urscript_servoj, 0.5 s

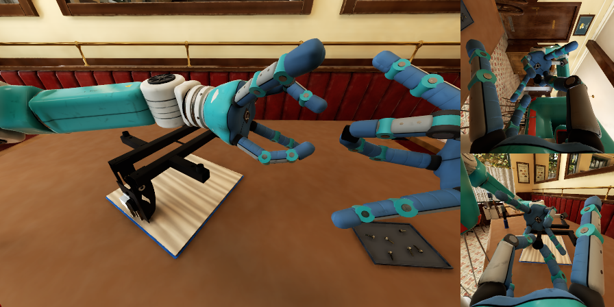R joints 79 53 -110 119 -115 -35 -43, 336 -8 1054, 0 100 0, 71 0 -71, 13, tips 0 -12 123, 87 0 116, 0 14 123, -84 0 118. L joints 27 49 -47 119 -46 30 -35, 337 39 1053, 0 -100 0, 71 0 71, 36, tips 0 25 123, 92 0 112, 0 -24 123, -96 0 108. Torso joints 512. Base. Head 28 34. Camera 154 42 1125, 73 39 -56, 47 -88 0
servoj([1.3706, 0.9264, -1.9191, 2.0793, -2.0031, -0.6142, -0.7471]) # right
rq_move(229) # right
set_thumb([0.000, -0.012, 0.123]) # right
set_index([0.087, 0.000, 0.116]) # right
set_middle([0.000, 0.014, 0.123]) # right
set_ring([-0.084, 0.000, 0.118]) # right
servoj([0.4781, 0.8545, -0.8282, 2.0792, -0.8010, 0.5220, -0.6154]) # left
rq_move(183) # left
set_thumb([0.000, 0.025, 0.123]) # left
set_index([0.092, 0.000, 0.112]) # left
set_middle([0.000, -0.024, 0.123]) # left
set_ring([-0.096, 0.000, 0.108]) # left
set_torso([0.512])
set_base([0.000, 0.000, 0.0000])
set_head([0.4863, 0.5939])

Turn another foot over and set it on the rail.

servoj([1.3704, 0.9263, -1.9185, 2.0801, -2.0022, -0.6134, -0.7481]) # right
rq_move(255) # right
set_thumb([0.000, -0.008, 0.121]) # right
set_middle([0.000, 0.006, 0.120]) # right
set_ring([-0.087, 0.000, 0.116]) # right
servoj([0.5540, 0.7944, -0.9138, 2.0666, -0.8603, 0.4363, -0.5635]) # left
set_index([0.096, 0.000, 0.108]) # left
set_ring([-0.096, 0.000, 0.109]) # left
set_base([0.000, 0.000, 0.0002])
